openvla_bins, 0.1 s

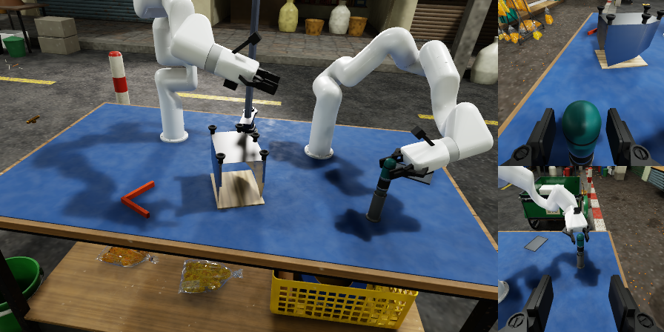R 58 -227 901, 92 38 6, -16 52 -84, 60. L 426 4 981, -95 31 7, -11 -53 84, 55. Camera 705, 4 -85 -53

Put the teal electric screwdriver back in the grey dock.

128 128 128 128 128 128 172 128 128 128 128 128 128 172
